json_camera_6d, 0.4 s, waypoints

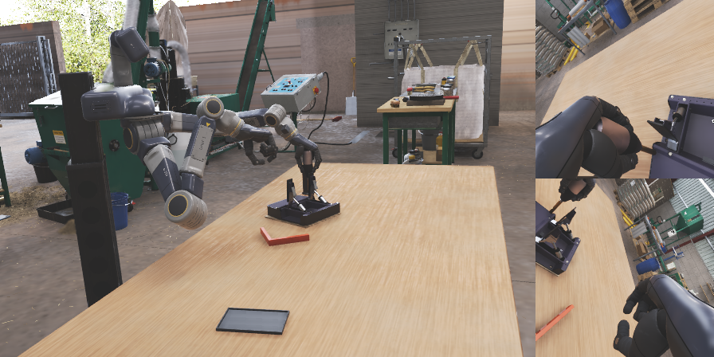R 0 -42 1539, 37 93 2, 83 -35 43, 2, tips 17 34 106, 19 60 108, 7 43 74, -10 40 66, -21 39 59. L 154 -37 1933, 7 97 23, -100 8 -4, 26, tips 13 -24 124, 24 -65 126, 6 -65 125, -10 -43 56, -22 -42 51. Base. Camera 580, -6 -97 -23
{"right": {"position": [0.000, -0.042, 1.539], "rotation": [-0.403, 0.145, 0.904, 0.835, -0.346, 0.428], "gripper": 0.002, "thumb": [0.017, 0.034, 0.106], "index": [0.019, 0.060, 0.108], "middle": [0.007, 0.043, 0.074], "ring": [-0.010, 0.040, 0.066], "little": [-0.021, 0.039, 0.059]}, "left": {"position": [0.154, -0.037, 1.933], "rotation": [0.055, 0.231, -0.971, -0.996, 0.078, -0.038], "gripper": 0.026, "thumb": [0.013, -0.024, 0.124], "index": [0.024, -0.065, 0.126], "middle": [0.006, -0.065, 0.125], "ring": [-0.010, -0.043, 0.056], "little": [-0.022, -0.042, 0.051]}, "base": [0.000, 0.000, 0.000]}

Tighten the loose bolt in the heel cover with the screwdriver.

{"right": {"position": [0.001, -0.042, 1.539], "rotation": [-0.403, 0.145, 0.904, 0.835, -0.347, 0.428], "gripper": 0.002, "thumb": [0.018, 0.035, 0.106], "index": [0.019, 0.059, 0.108], "middle": [0.007, 0.043, 0.074], "ring": [-0.010, 0.040, 0.065], "little": [-0.021, 0.039, 0.060]}, "left": {"position": [0.154, -0.029, 1.936], "rotation": [0.057, 0.233, -0.971, -0.996, 0.075, -0.041], "gripper": 0.011, "thumb": [0.018, -0.063, 0.108], "index": [0.021, -0.046, 0.119], "middle": [0.005, -0.047, 0.117], "ring": [-0.010, -0.043, 0.056], "little": [-0.021, -0.042, 0.051]}, "base": [0.000, 0.000, 0.000]}
